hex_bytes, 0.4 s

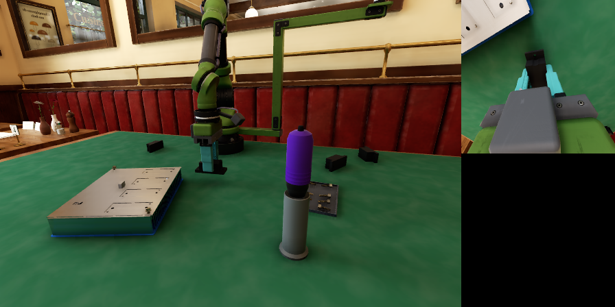R -64 225 595, 0 100 1, 25 -1 97, 33. Camera 283, -1 31 95, 100 4 0

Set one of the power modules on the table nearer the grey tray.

6DF7F296D80E80992AFE6
